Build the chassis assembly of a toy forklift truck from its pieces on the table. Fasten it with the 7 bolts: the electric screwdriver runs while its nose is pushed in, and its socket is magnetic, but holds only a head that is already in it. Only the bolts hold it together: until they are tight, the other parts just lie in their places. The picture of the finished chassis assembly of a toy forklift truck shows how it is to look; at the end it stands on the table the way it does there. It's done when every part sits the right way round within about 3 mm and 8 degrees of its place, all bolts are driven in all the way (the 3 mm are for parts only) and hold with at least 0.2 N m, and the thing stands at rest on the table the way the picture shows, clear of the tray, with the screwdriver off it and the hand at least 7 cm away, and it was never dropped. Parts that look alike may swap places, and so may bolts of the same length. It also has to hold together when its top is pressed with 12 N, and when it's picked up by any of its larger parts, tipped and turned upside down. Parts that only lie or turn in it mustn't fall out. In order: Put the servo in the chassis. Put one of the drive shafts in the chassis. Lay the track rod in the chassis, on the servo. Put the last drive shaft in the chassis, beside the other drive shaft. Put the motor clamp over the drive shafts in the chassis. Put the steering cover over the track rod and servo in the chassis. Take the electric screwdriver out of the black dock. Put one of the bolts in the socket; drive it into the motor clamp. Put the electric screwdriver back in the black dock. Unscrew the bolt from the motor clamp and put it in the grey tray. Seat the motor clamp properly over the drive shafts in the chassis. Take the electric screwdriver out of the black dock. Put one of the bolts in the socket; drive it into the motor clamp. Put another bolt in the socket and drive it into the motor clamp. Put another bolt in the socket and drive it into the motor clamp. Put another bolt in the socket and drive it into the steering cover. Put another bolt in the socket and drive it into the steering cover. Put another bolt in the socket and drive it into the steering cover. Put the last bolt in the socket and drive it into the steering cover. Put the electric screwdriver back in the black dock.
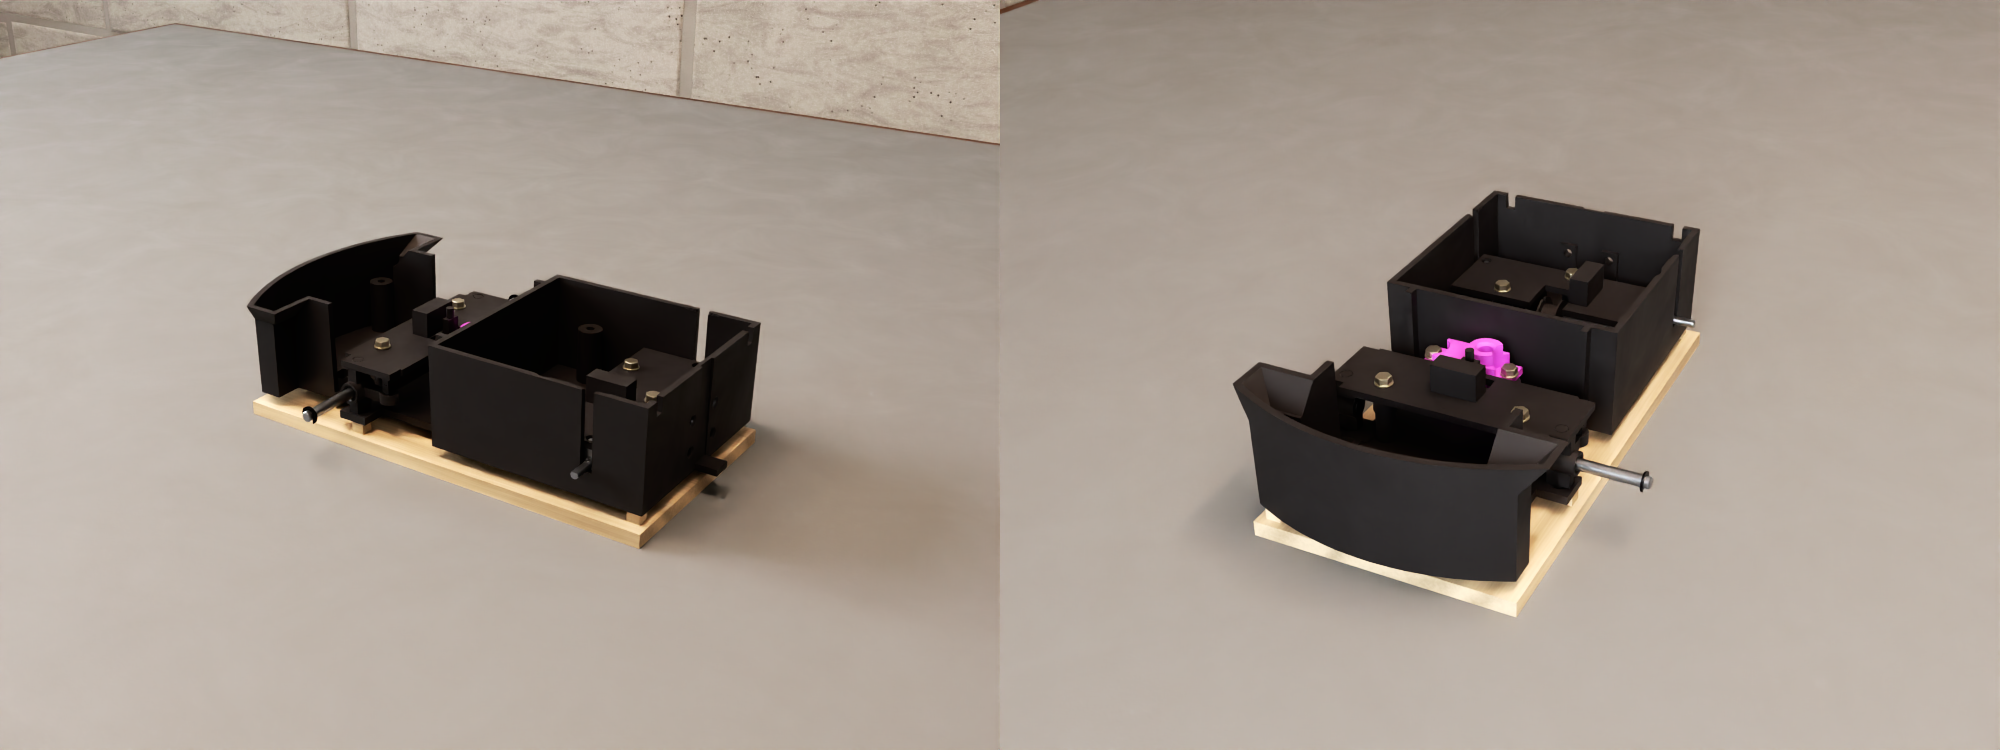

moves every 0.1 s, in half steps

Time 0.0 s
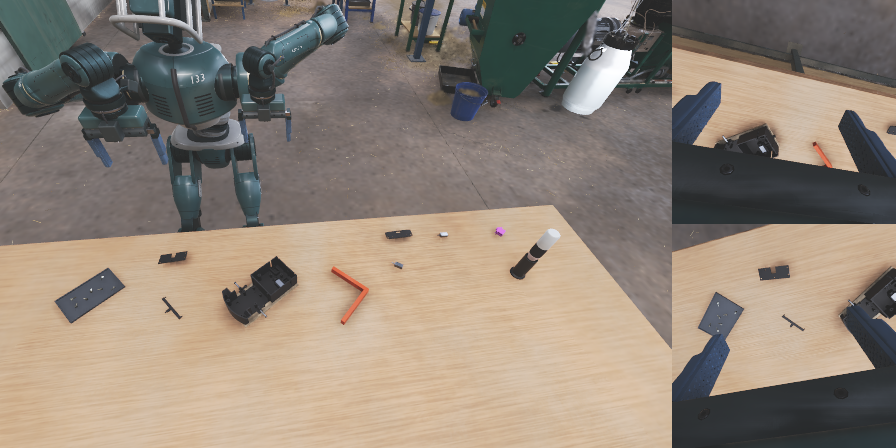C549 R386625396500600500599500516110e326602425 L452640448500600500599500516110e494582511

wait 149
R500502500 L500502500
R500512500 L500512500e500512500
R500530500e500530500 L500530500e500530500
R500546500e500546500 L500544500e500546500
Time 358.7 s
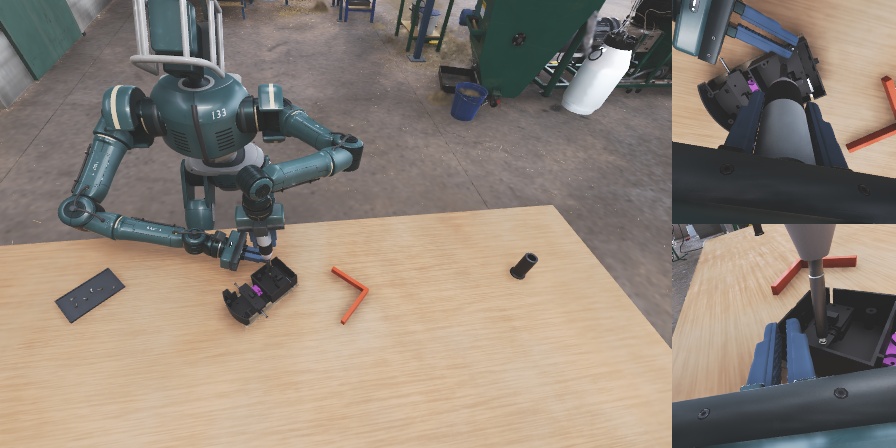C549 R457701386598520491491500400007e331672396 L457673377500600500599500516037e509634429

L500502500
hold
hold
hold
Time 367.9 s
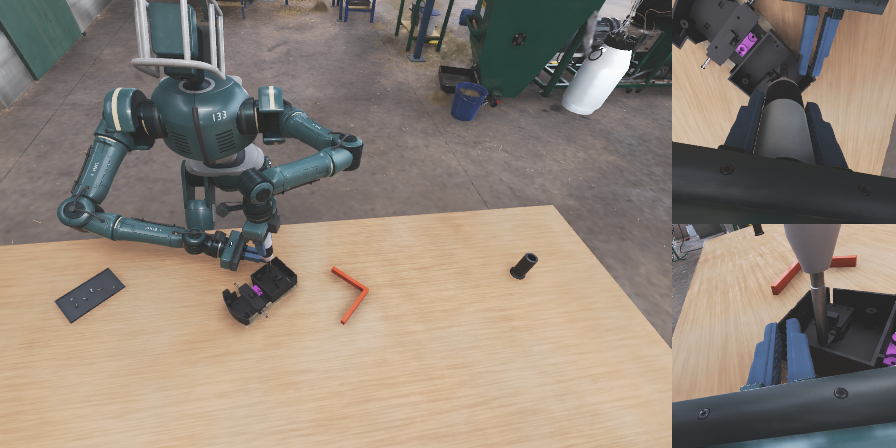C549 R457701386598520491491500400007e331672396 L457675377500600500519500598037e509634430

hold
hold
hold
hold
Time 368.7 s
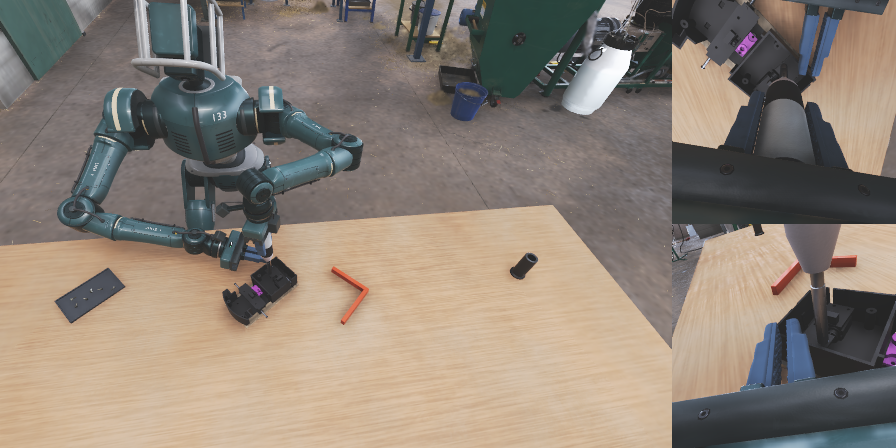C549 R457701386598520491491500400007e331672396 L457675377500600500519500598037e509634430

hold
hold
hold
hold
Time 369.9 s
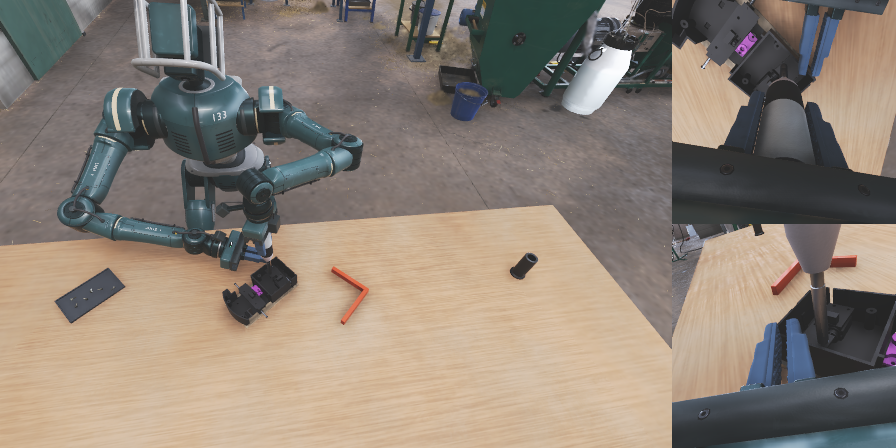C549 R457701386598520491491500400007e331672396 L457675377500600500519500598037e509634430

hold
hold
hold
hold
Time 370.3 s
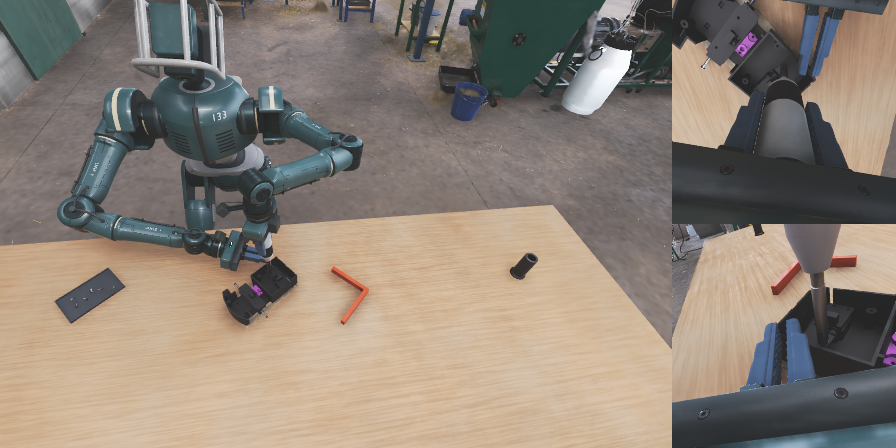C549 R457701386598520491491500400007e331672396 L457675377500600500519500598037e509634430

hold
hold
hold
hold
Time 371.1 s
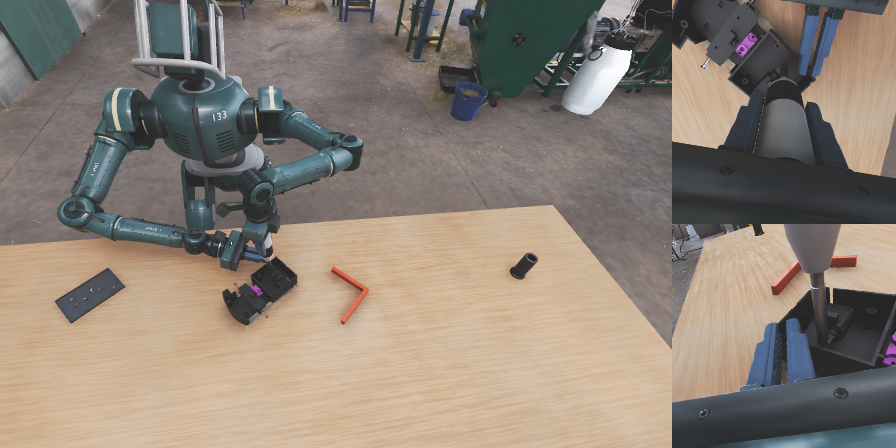C549 R457701386598520491491500400007e331672396 L457675377500600500519500598037e509634430

hold
hold
hold
hold
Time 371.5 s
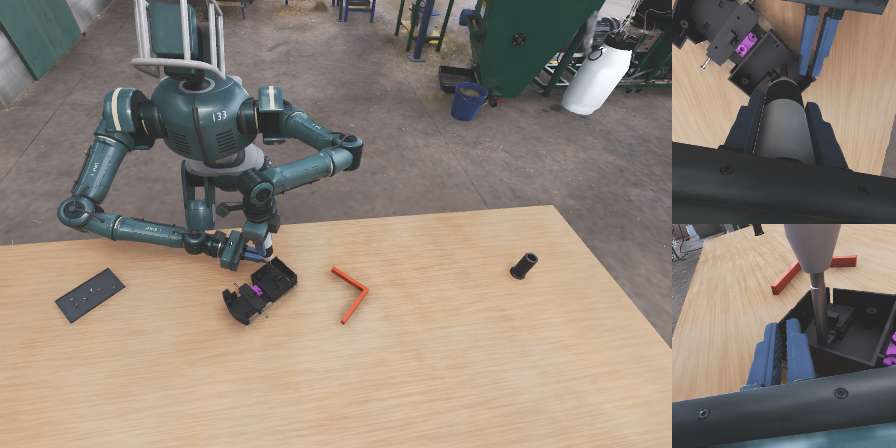C549 R457701386598520491491500400007e331672396 L457675377500600500519500598037e509634430

hold
hold
hold
hold
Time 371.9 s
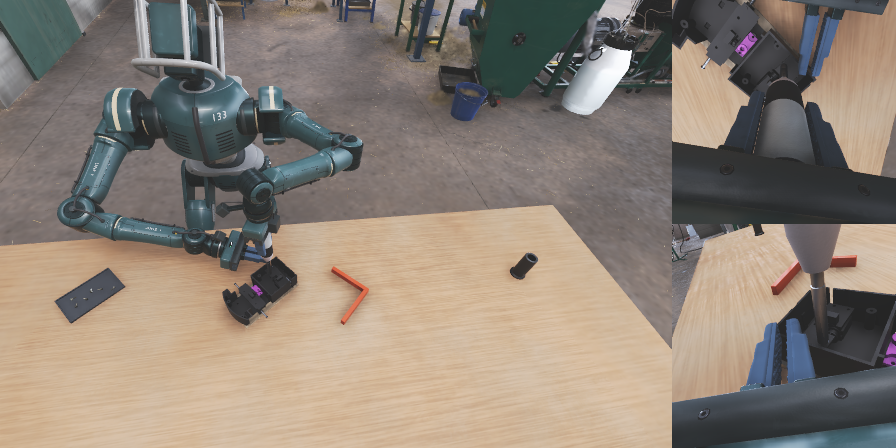C549 R457701386598520491491500400007e331672396 L457675377500600500519500598037e509634430

hold
hold
hold
hold
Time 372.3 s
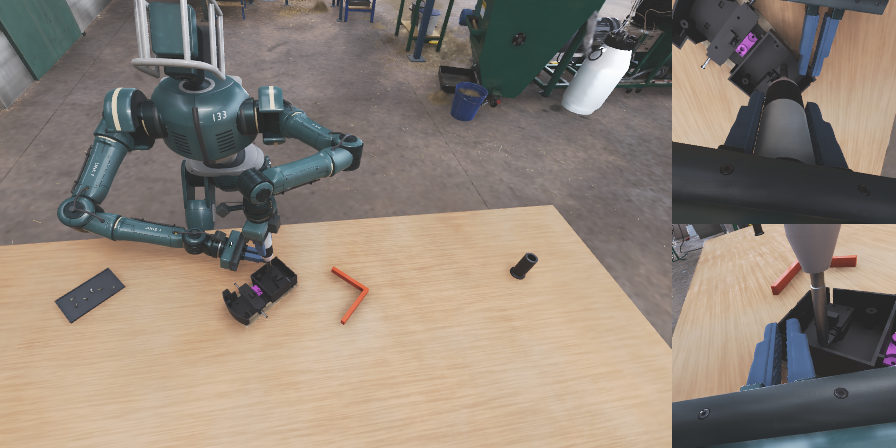C549 R457701386598520491491500400007e331672396 L457675377500600500519500598037e509634430

hold
hold
hold
hold
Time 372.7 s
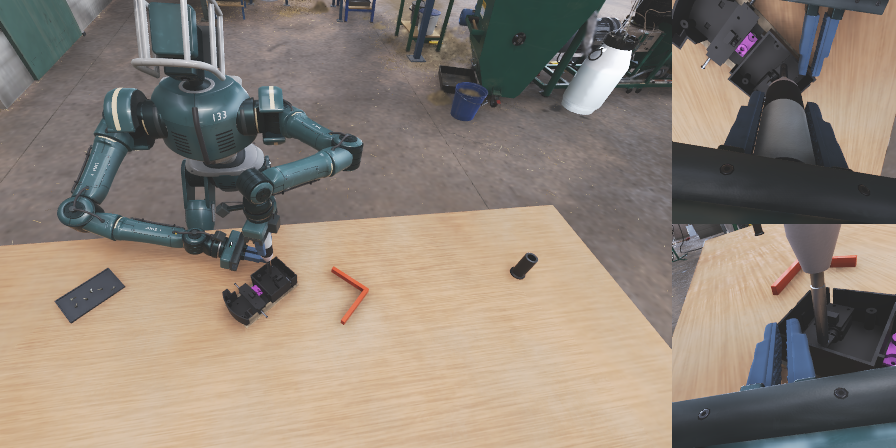C549 R457701386598520491491500400007e331672396 L457675377500600500519500598037e509634430

hold
hold
hold
hold
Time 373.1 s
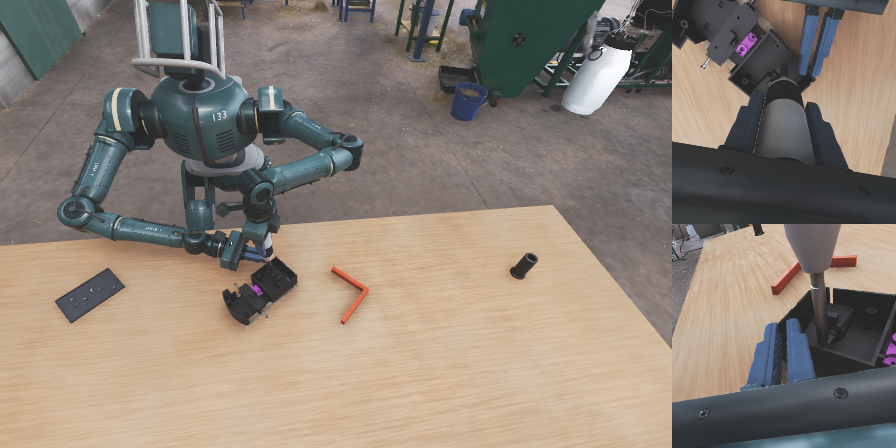C549 R457701386598520491491500400007e331672396 L457675377500600500519500598037e509634430

hold
hold
hold
hold
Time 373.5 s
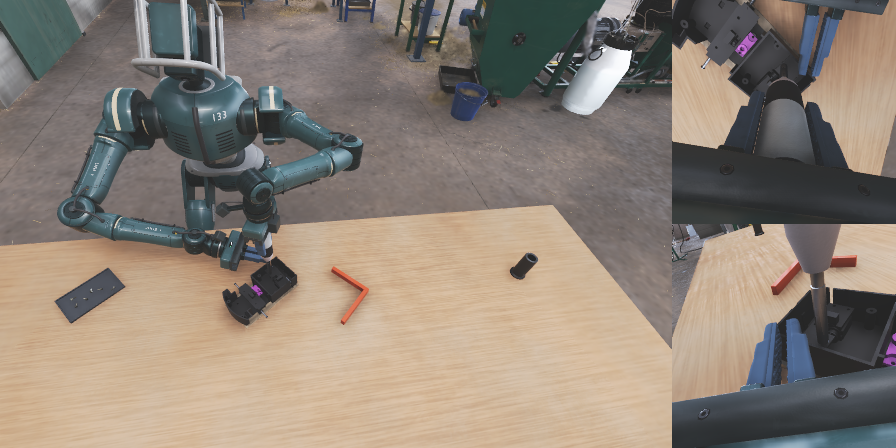C549 R457701386598520491491500400007e331672396 L457675377500600500519500598037e509634430

hold
hold
hold
hold
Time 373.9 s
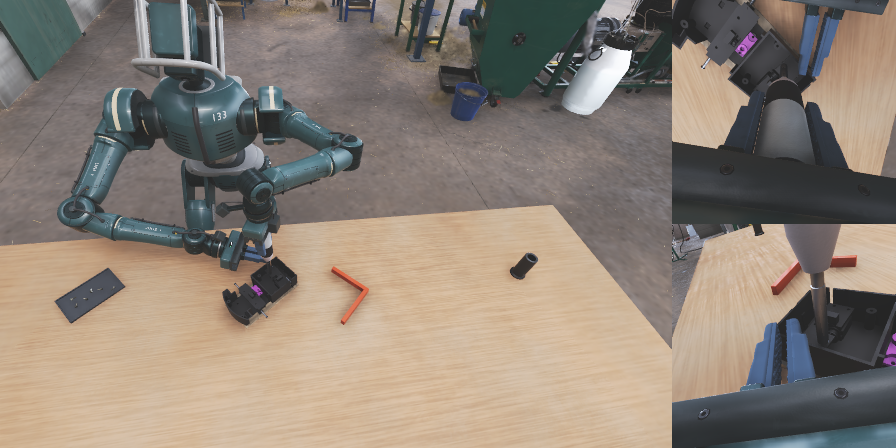C549 R457701386598520491491500400007e331672396 L457675377500600500519500598037e509634430

hold
hold
hold
hold
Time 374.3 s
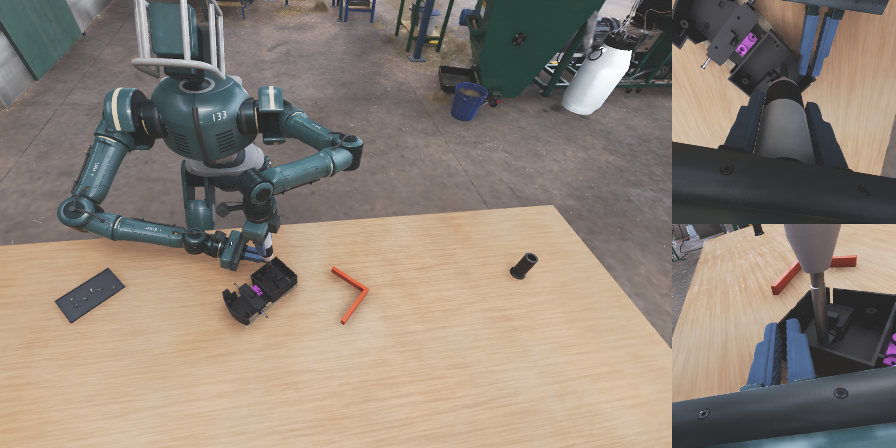C549 R457701386598520491491500400007e331672396 L457675377500600500519500598037e509634430

hold
hold
hold
hold
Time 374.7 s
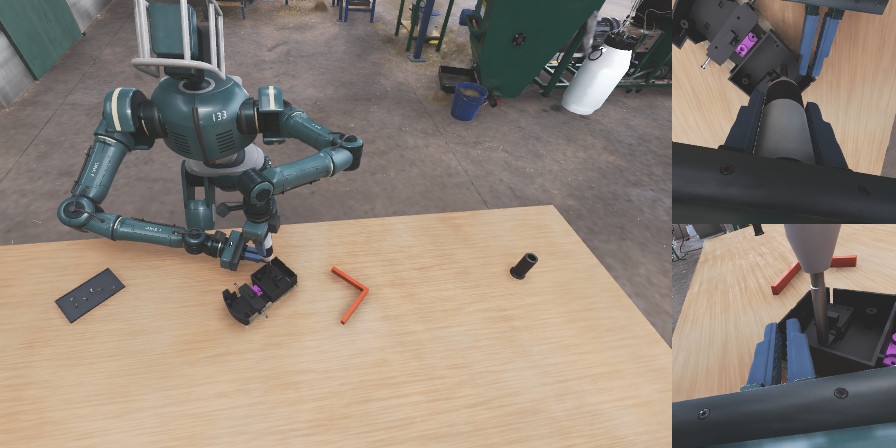C549 R457701386598520491491500400007e331672396 L457675377500600500519500598037e509634430

hold
hold
hold
hold
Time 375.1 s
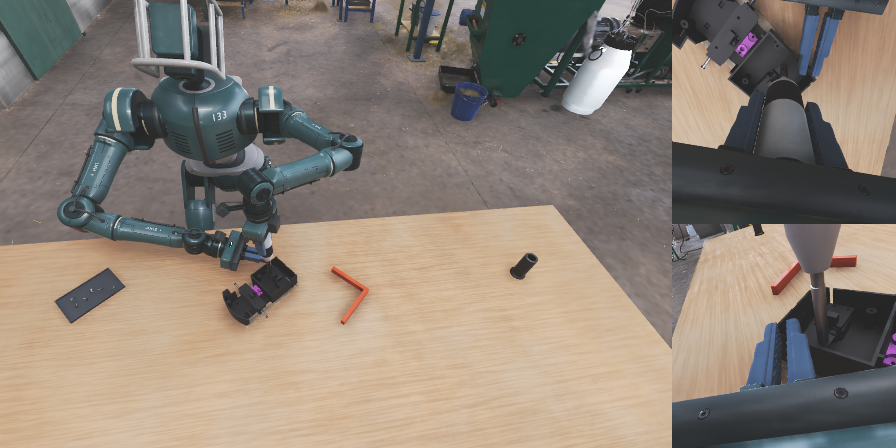C549 R457701386598520491491500400007e331672396 L457675377500600500519500598037e509634430

hold
hold
hold
hold
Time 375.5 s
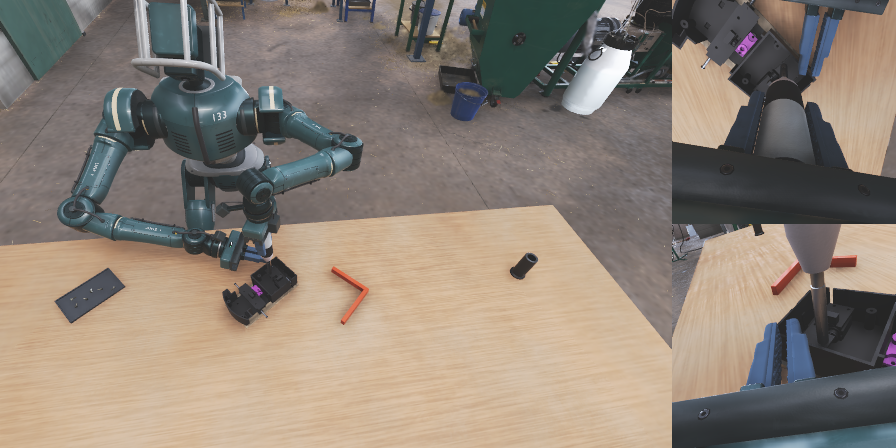C549 R457701386598520491491500400007e331672396 L457675377500600500519500598037e509634430

hold
L502500499500488500500
L502500499500472500500
L502500499499464498500
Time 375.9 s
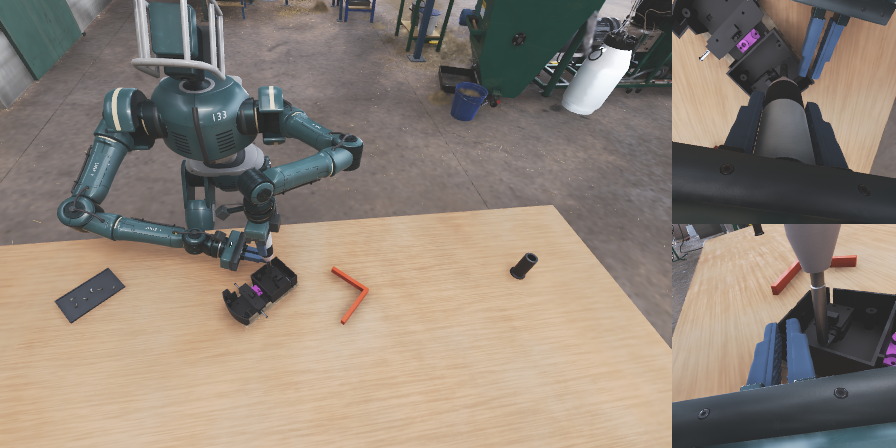C549 R457701386598520491491500400007e331672396 L458675377499600501506500600037e509634430

L502500499499462498500
L501500497499462498500
L501498497499464498500
L501500497499464498500
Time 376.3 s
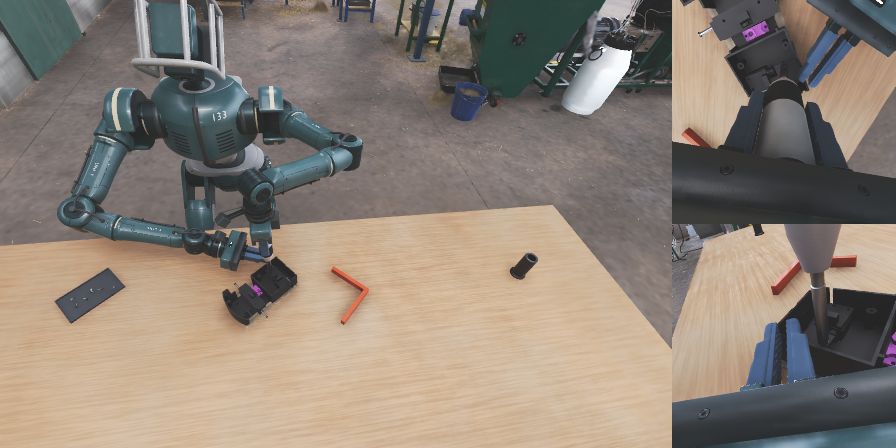C549 R457701386598520491491500400007e331672396 L457675377500600501481499598037e509634430

L501500497499462498500
L501500497499462498500
L501500497499464498500
L502500499497476499500
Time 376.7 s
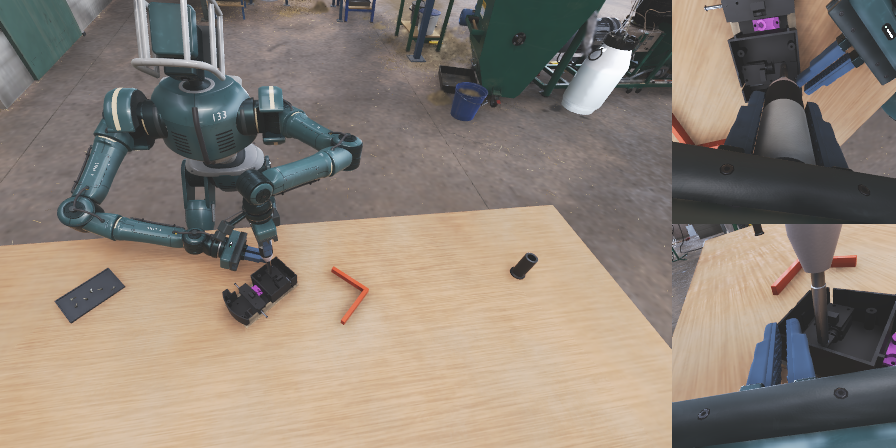C549 R457701386598520491491500400007e331672396 L458675376500600501453499588037e508634430

hold
hold
hold
hold
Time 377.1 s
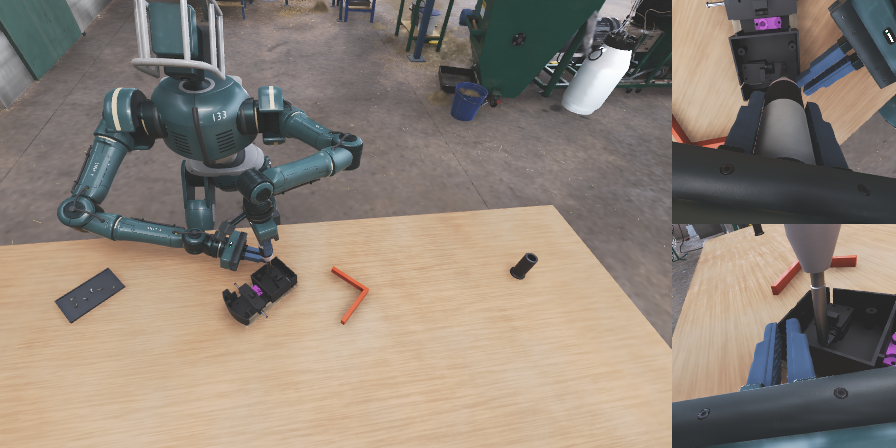C549 R457701386598520491491500400007e331672396 L458675376500600500451499587037e509634430

L501500497499498498500
L501500497499484498500
L501500497499470498500
L501500497497464499500
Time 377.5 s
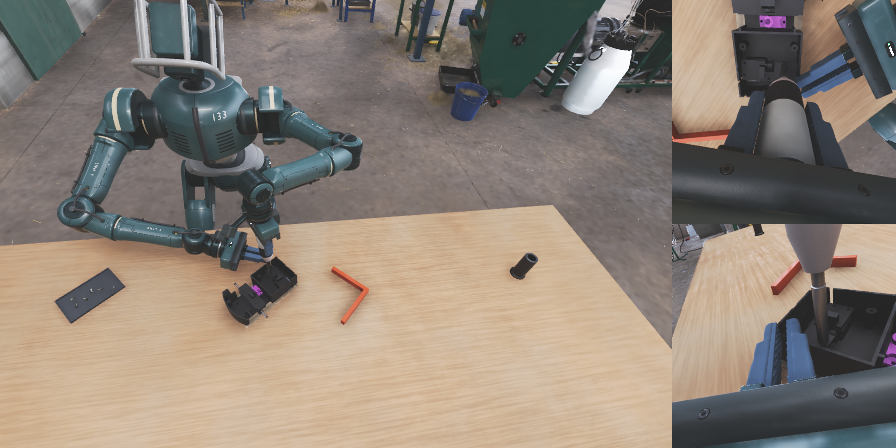C549 R457701386598520491491500400007e331672396 L458675376500600501439499579037e508634430

L501500497497464499500
L502500499497464499500
L502500499499462498500
L502500499499462498500
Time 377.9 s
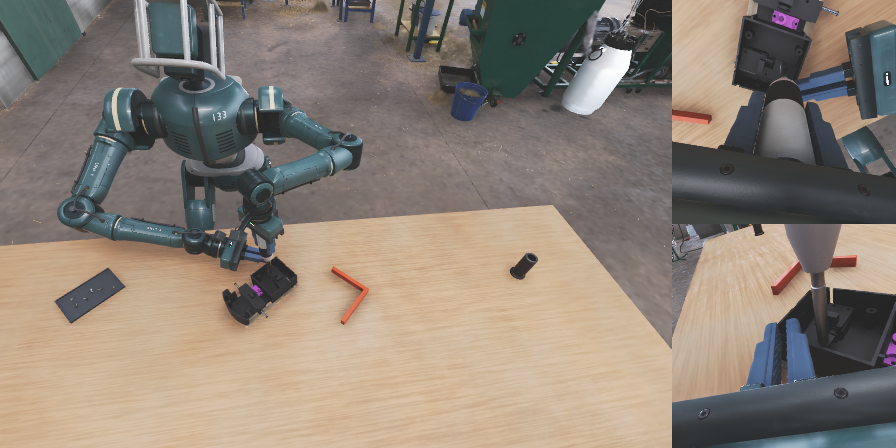C549 R457701386598520491491500400007e331672396 L458675376500600501419499559037e509633430

L501500497499464498500e501492502
L502500499500464500500
L502500499499464498500
L502500499499464498500
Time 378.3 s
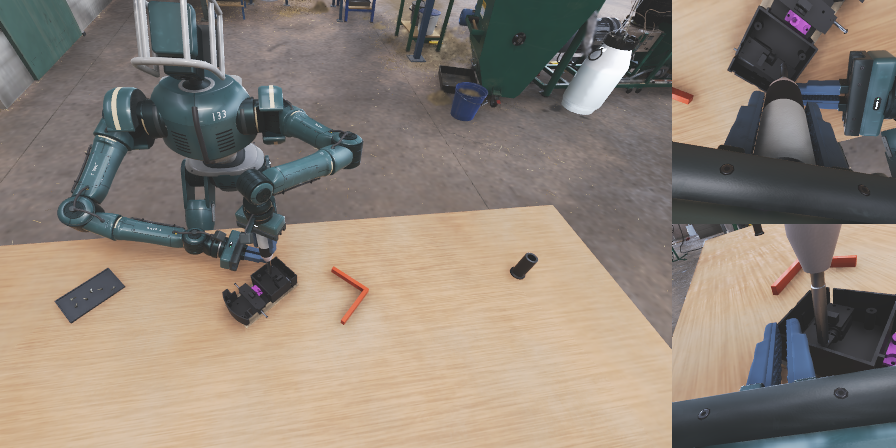C549 R457701386598520491491500400007e331672396 L458675376500600500408500538037e509632430

L502500499500462500500
L502500499500462500500
L502500499499464498500
L502500499499464498500
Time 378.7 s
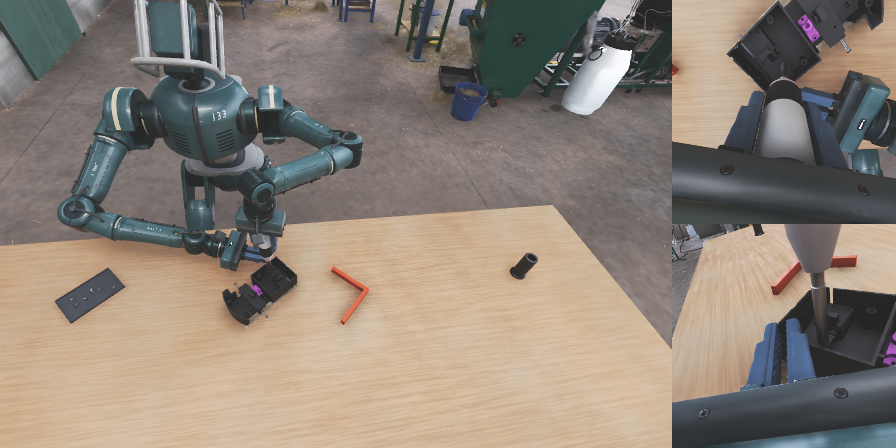C549 R457701386598520491491500400007e331672396 L458675377500600500400499507037e509632430

L502500499499464498500
L502500499499464498500
L502500499499462498500
L502500499500462500500
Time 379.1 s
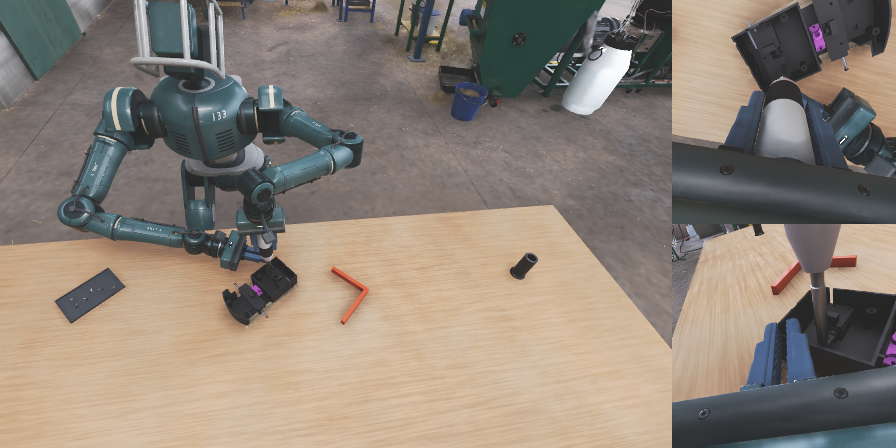C549 R457701386598520491491500400007e331672396 L458675377500600500402500479037e509632430

L502500499500464500500
L502500499499464498500
L502500499499464498500e499490503
L502500499499464498500
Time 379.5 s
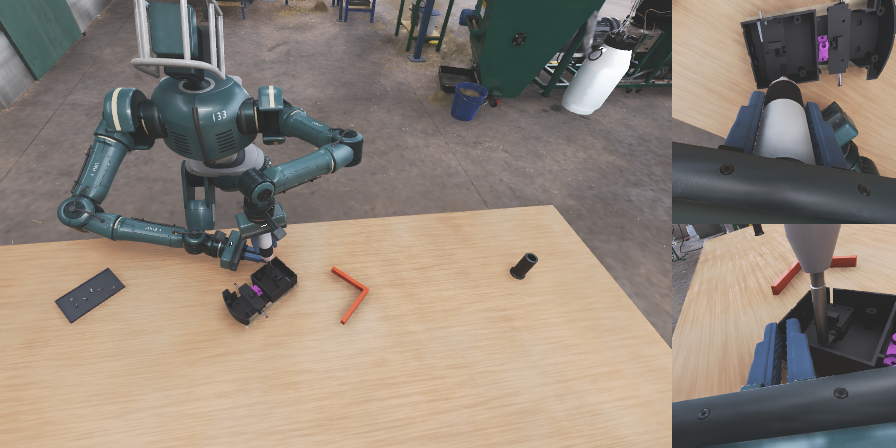C549 R457701386598520491491500400007e331672396 L458675377499600500411499454037e509631431

L502500499499464498500
L502500499499462498500
L502500499499462498500
L502500499499464498500
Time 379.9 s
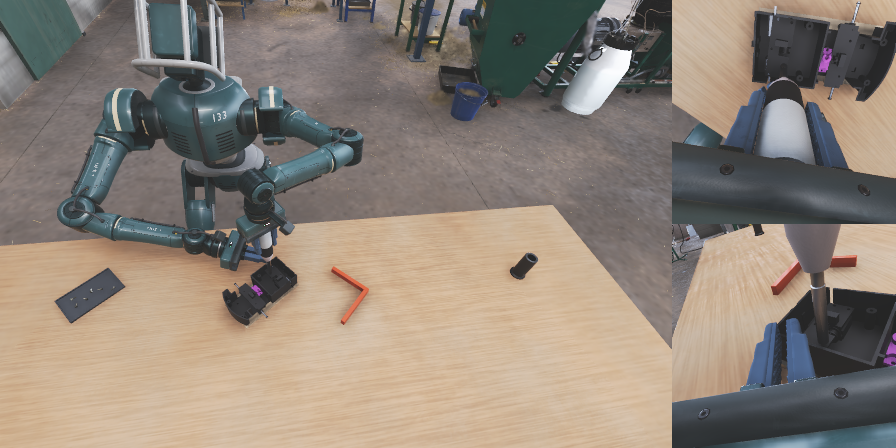C549 R457701386598520491491500400007e331672395 L458675377499600500428500431037e509631431

L503500501499464498500
L503500501499464498500
L502500499500464500500
L502500499502462499500
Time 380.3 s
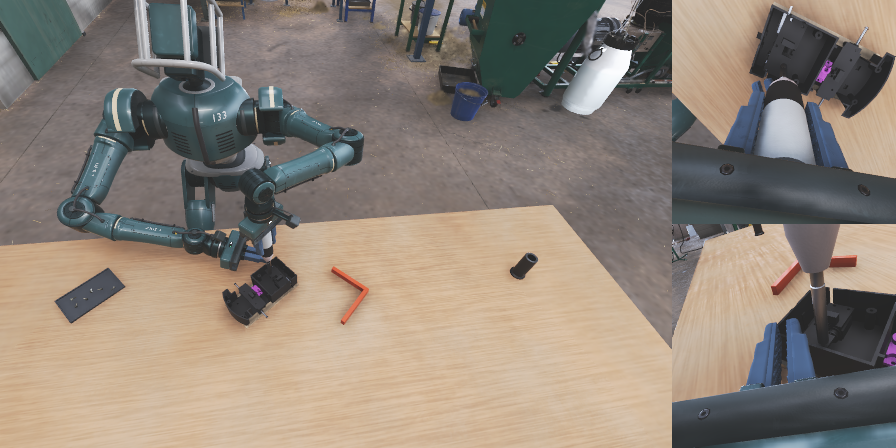C549 R457701386598520491491500400007e331672395 L458675377499600500450499414037e509630431

L502500499501462497500
L502500499499464498500
L502500499499464498500
L502500499499464498500
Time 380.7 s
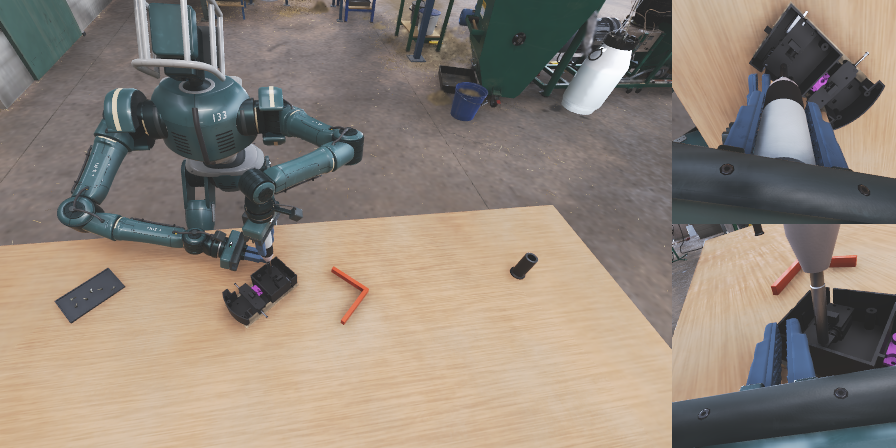C549 R457701386598520491491500400007e331672395 L458675377499600500475500403037e509630431

L502500499499462498500
L502500499499462498500
L502500499499464498500
L502500499501464497500
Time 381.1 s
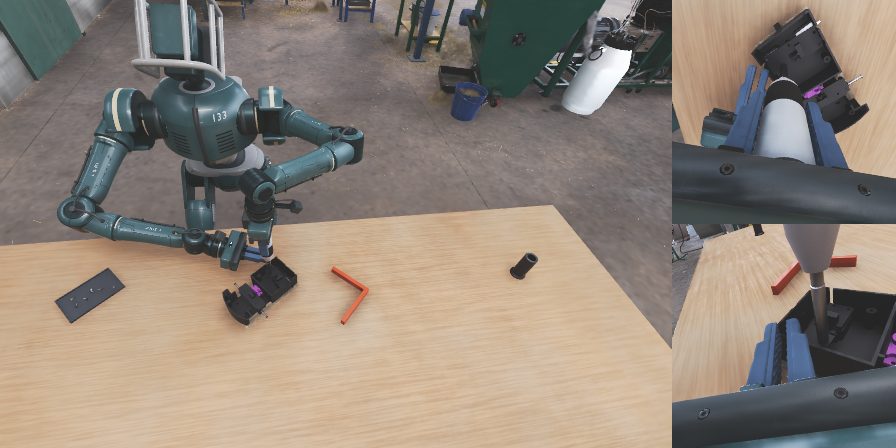C549 R457701386598520491491500400007e331672395 L458675377499600500500500400037e509630431

L502500499499466498500
L502500499499480498500e498490501
L502500499499492498500
hold
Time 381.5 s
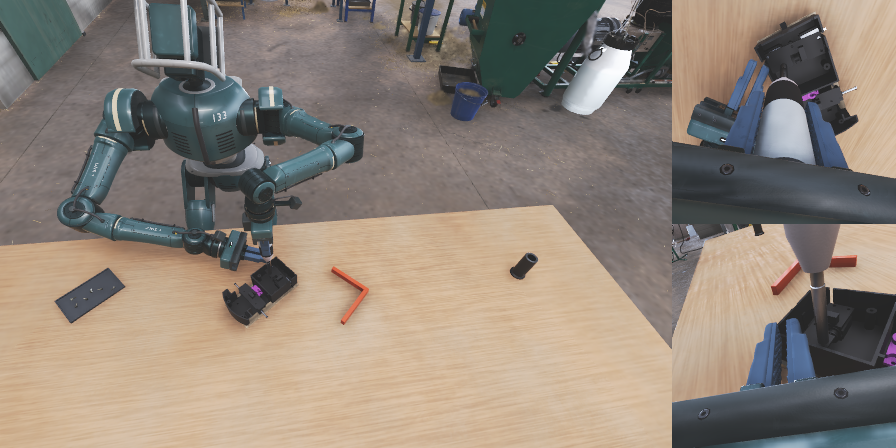C549 R457701386598520491491500400007e331672395 L458675377499600500516500401037e509629432

hold
hold
hold
hold
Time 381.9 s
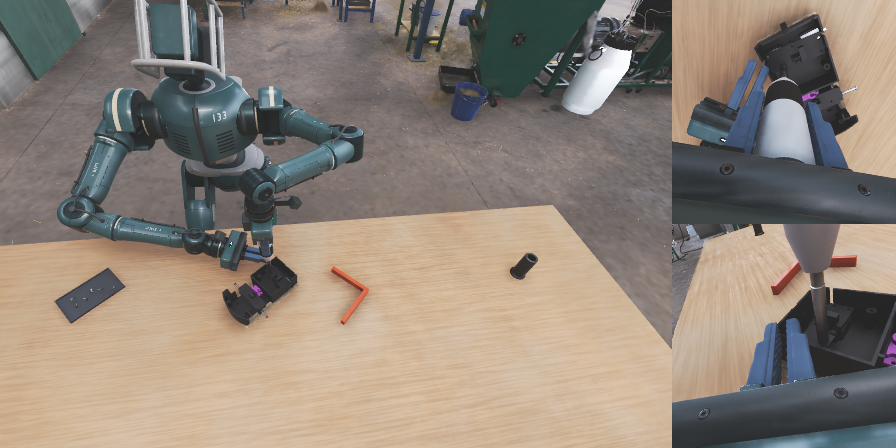C549 R457701386598520491491500400007e331672395 L458675377499600500516500401037e509629432

hold
hold
hold
hold
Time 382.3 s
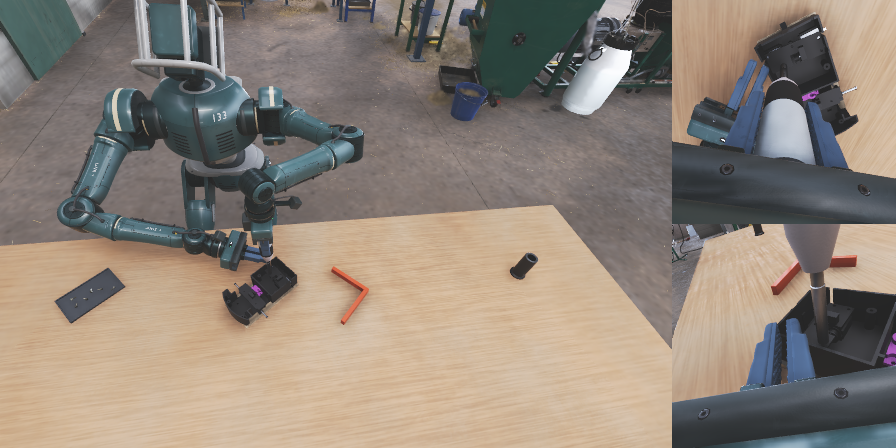C549 R457701386598520491491500400007e331672395 L458675377499600500516500401037e509629432

hold
hold
hold
hold
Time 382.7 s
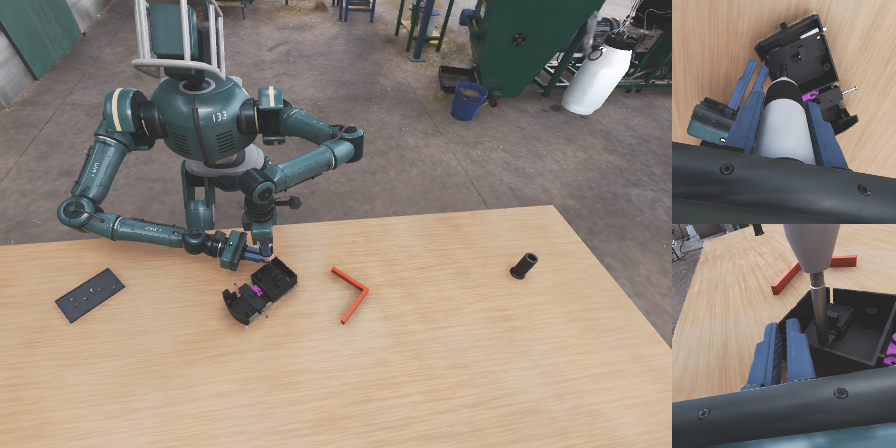C549 R457701386598520491491500400007e331672395 L458675377499600500516500401037e509629432

hold
hold
L502498499
hold
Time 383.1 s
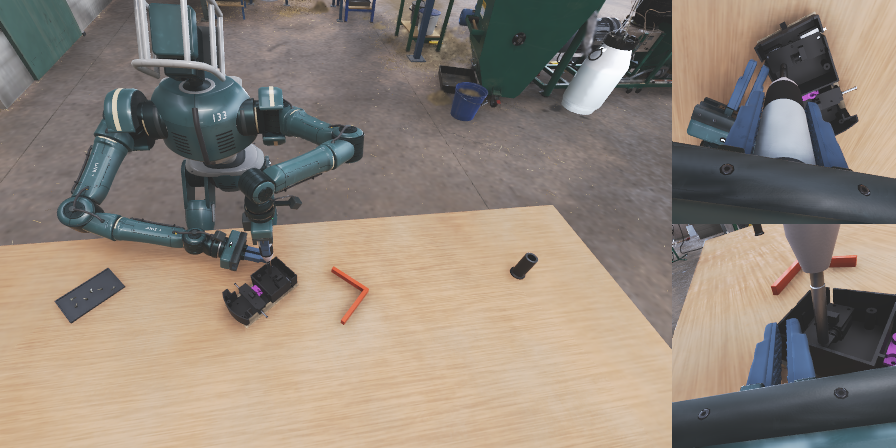C549 R457701386598520491491500400007e331672395 L458675377499600500516500401037e509629432

L500496500
hold
hold
hold
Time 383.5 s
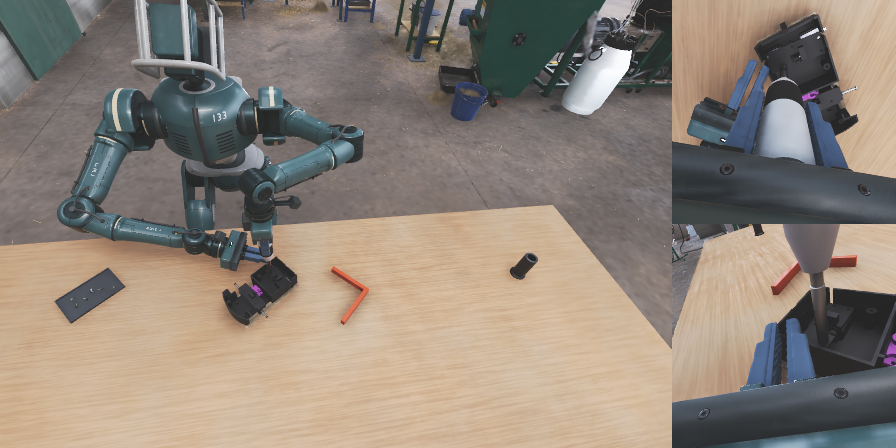C549 R458701386598520491491500400007e331672395 L458675377500600500516500401037e509629432

hold
hold
hold
hold
